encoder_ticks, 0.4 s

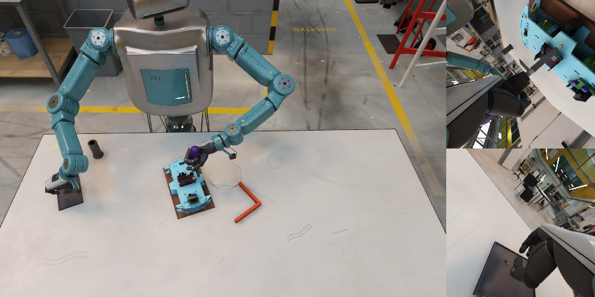R joints 57 36 -59 71 22 -104 108, 535 -414 44, -10 -8 -99, 9 -99 7, 4, tips 18 33 106, 18 61 108, 6 44 74. L joints 54 56 -73 108 -34 12 2, 526 105 178, 88 -44 -16, 46 88 14, 0, tips 36 -62 103, 19 -35 71, 6 -34 70. Torso joints 294. Base. Camera 1229 234 1148, -64 0 -77, 1 100 -1
2701,2463,1375,2856,2302,865,3279,4,18,33,106,18,61,108,6,44,74,2666,2680,1220,3274,1656,2189,2075,0,36,-62,103,19,-35,71,6,-34,70,294,0,0,2048

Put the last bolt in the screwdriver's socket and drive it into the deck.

2685,2446,1371,2817,2288,902,3284,4,18,33,106,18,61,108,6,44,75,2673,2682,1213,3275,1655,2188,2081,0,34,-65,102,22,-47,55,6,-43,57,294,0,0,2048
